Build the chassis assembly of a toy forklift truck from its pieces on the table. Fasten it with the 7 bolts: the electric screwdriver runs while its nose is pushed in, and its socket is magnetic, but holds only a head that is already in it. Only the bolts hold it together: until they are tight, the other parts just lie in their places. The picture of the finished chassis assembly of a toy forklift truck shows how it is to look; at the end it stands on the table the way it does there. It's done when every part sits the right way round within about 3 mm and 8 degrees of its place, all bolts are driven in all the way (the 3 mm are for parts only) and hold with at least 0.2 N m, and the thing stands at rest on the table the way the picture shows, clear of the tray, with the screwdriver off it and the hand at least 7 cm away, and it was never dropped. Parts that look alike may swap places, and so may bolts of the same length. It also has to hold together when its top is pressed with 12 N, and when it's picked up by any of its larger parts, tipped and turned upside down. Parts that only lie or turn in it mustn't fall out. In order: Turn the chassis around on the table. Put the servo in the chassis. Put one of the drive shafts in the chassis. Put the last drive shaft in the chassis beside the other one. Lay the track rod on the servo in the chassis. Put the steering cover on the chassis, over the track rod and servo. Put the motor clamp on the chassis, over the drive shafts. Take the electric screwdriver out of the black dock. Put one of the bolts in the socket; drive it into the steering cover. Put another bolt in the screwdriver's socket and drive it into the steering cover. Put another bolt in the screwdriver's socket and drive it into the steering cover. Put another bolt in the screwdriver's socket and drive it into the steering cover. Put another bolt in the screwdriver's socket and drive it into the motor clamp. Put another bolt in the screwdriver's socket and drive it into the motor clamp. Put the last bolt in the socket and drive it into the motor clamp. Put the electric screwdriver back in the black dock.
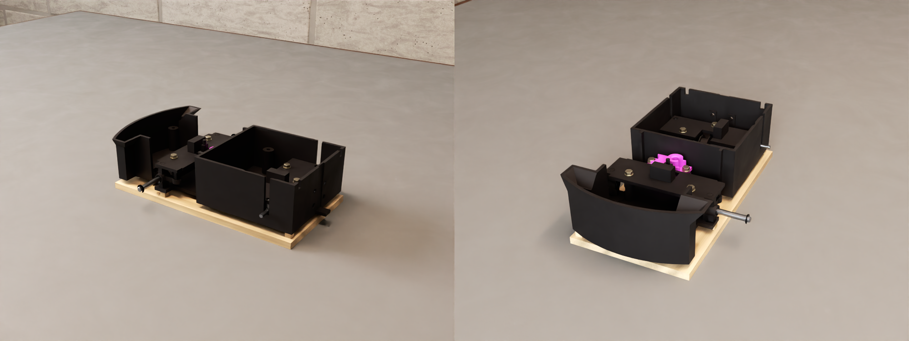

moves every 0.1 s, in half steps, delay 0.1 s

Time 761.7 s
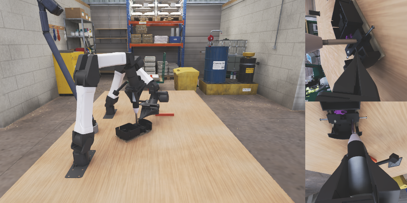C517 R475579506517593533418495557036 L479607516480549415522587545000

R475548456477498518500
hold
R475548456
R475548456
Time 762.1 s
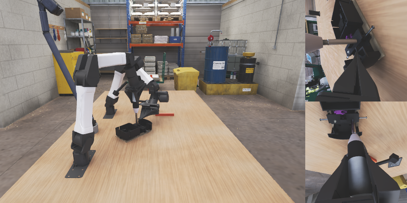C517 R475579506517593533418495557036 L479607516480549415522587545000

hold
hold
R474548459
R473550457
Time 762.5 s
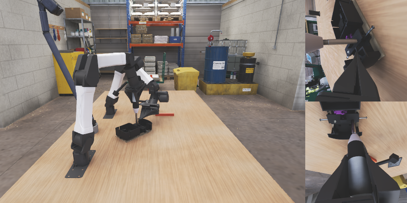C517 R475579505517593533418495557036 L479607516480549415522587545000

hold
R473550457474498520500
hold
hold
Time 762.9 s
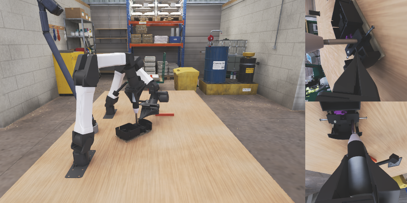C517 R475579505518593534418495557036 L479607516480549415522587545000

R472550455
hold
hold
hold
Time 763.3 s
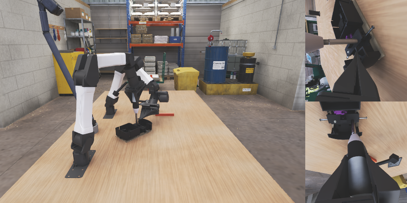C517 R475579505517593534418495557036 L479607516480549415522587545000

hold
hold
hold
R472550455
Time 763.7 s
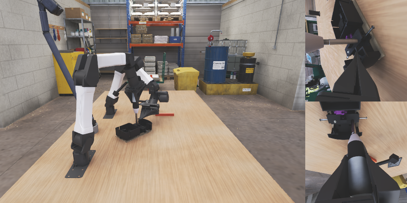C517 R475579505517593534418495557036 L479607516480549415522587545000

hold
hold
hold
hold
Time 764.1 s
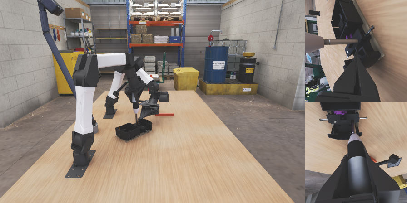C517 R475579505517593534417495556036 L479607516480549415522587545000

hold
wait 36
R475538463478502516500
R487508479489502509500
R496486491496500502500
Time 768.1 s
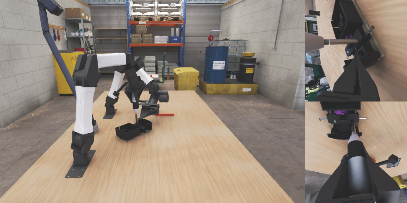C517 R475579505517593534417495555036 L479607516480549415522587545000

R499476498500500500500
R500474500500500500500
R498472496
R499464494
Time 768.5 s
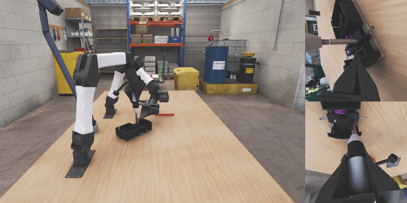C517 R475578506517593534417495555036 L479607516480549415522587545000

R500450496501500497500
R501440497503500497500
R503440503505500496500
R508456508507500495500
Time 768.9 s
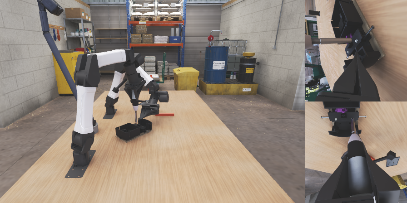C517 R474573505517592534417495555036 L479607516480549415522587545000

R508474508
hold
hold
hold
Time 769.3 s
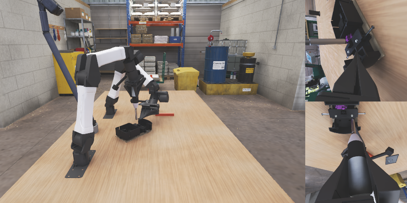C517 R474571505517592534417495555036 L479607516480549415522587545000

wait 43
L503574523528500490500
L503540518521500493500
L501512513511500495500
L499490507505500496500
L499478507
L501474513508502492500
L510470524512500488500
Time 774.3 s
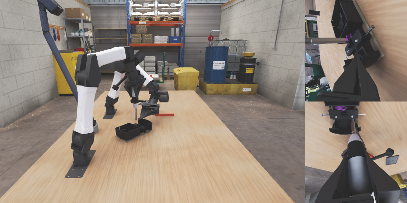C517 R474571505517593534417495555036 L479606516480548415521587544000

L525464539517498480500
R512476512507498491500 L541462550519496472500
R515462515513496484500 L555464559520494470500
R522446521518494475500 L559470562520492470500
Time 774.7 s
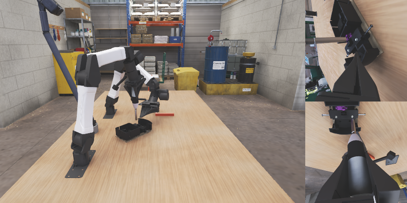C517 R474571505517592534417495555036 L482603520484554417525583549000

R530430524523490466500 L556478561520492474500
R536420528528488458500 L555490568522492475500
R536418533529482451500 L565508586528490479500
R535414535531478445500 L574520603533490480500
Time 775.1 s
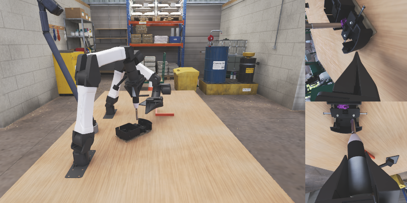C517 R476570506520591535415498553036 L490601528494561421531577556000

R530410535533476438500 L578524617536490478500
R527414532530476437500 L574528627538490482507
R529416531529476436500 L563532634541492485500
R532414534530476433500 L556530641542492486506
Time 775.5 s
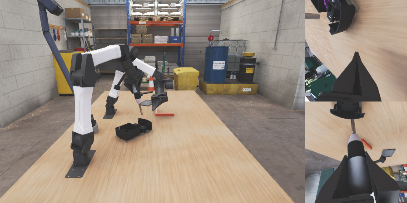C517 R477565508530585544411508545036 L501601540506569428535566566004

R534410533534478431500 L550526648542494486500
R533406532535480429500 L537526654541496489500
R532400530537482428500 L526530658541496494500
R530396529537484428500 L518532660542498495500
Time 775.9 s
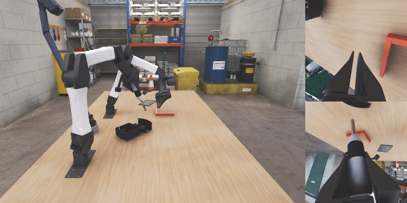C517 R477563509540576552409524535036 L510603560517579441536551578010

R528392525539486427500 L509530659540498498500
R524396520538488430500 L505528656541500500500
R516406513535490435500 L499524652540502503500
R511416506534492442500 L494522650539502505500
